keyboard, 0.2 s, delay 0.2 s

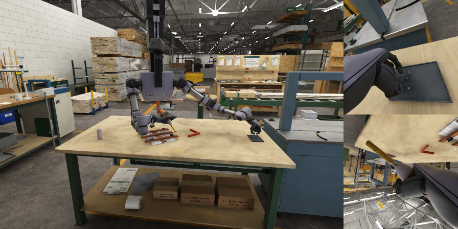R 17 326 1247, 83 -56 3, 44 68 59, 0, tips 35 62 104, 21 37 69, 5 36 69, -11 31 65, -25 29 62. L 725 594 1548, -3 98 -17, -95 -8 -30, 1, tips 16 -35 109, 22 -58 110, 5 -43 74, -11 -40 66, -27 -38 59. Base. Camera 1384, 0 26 97, 100 0 0

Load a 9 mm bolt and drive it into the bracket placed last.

L> a1 f9 s1 q2
